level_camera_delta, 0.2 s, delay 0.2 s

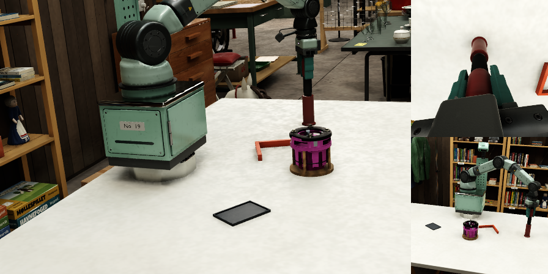R 309 426 2047, 0 100 1, 13 1 -99, 34. Camera 603, -2 29 96, 100 8 0

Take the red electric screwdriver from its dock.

R499465500499500500466
